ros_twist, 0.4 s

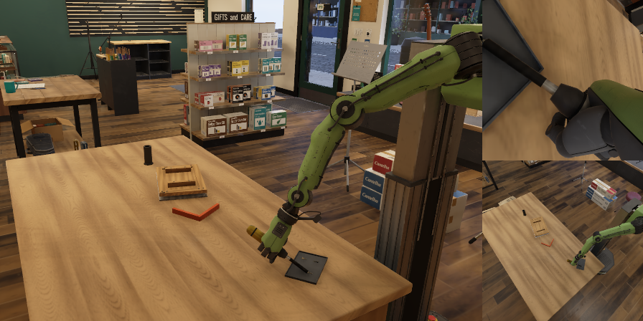R -163 -636 20, -53 -7 -85, 53 -81 -26, 0, tips 35 65 102, 20 39 66, 6 38 66, -10 36 60. Base. Camera 773 -1283 750, -81 48 -34, 50 86 1

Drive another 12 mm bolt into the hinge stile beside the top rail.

twist: {linear: {x: 0.003, y: 0.002, z: -0.001}, angular: {x: 0.00, y: 0.00, z: 0.00}}
gripper: {position: 0.000}
thumb: {thumb_x: 0.000, thumb_y: 0.000, thumb_z: 0.000}
index: {index_x: 0.000, index_y: 0.000, index_z: 0.000}
middle: {middle_x: 0.000, middle_y: 0.000, middle_z: 0.000}
ring: {ring_x: 0.000, ring_y: 0.000, ring_z: 0.000}
cmd_vel: {linear: {x: 0.000, y: 0.000}, angular: {z: 0.000}}
